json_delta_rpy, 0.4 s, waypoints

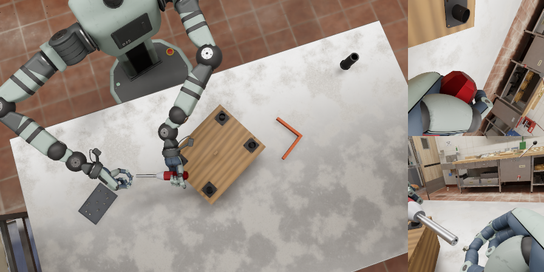R 549 -290 201, 28 81 -52, 96 -27 10, 0, tips 14 34 90, 16 45 92, 5 37 56, -8 35 50. L 680 -169 263, 77 -50 40, -45 2 89, 0, tips 30 -53 87, 17 -29 61, 5 -28 60, -7 -25 56. Base. Camera 725 -89 1418, -13 8 -99, 55 83 0

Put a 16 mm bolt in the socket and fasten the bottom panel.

{"right": {"position": {"x": 0.8, "y": -1.8, "z": 0.9}, "rotation": {"roll": -10.5, "pitch": -15.7, "yaw": -1.6}, "thumb": {"thumb_x": 0.5, "thumb_y": 2.1, "thumb_z": -1.1}, "index": {"index_x": 0.0, "index_y": -3.0, "index_z": -1.0}, "middle": {"middle_x": -0.1, "middle_y": -0.1, "middle_z": 0.6}, "ring": {"ring_x": 0.0, "ring_y": 0.0, "ring_z": -0.1}}, "left": {"position": {"x": 0.0, "y": 0.0, "z": 0.6}, "rotation": {"roll": 0.0, "pitch": 0.3, "yaw": 0.0}, "thumb": {"thumb_x": -2.0, "thumb_y": -9.9, "thumb_z": -7.0}, "index": {"index_x": 1.3, "index_y": -9.0, "index_z": -15.5}, "middle": {"middle_x": 0.3, "middle_y": -10.0, "middle_z": -13.0}, "ring": {"ring_x": -0.5, "ring_y": -10.0, "ring_z": -14.9}}}
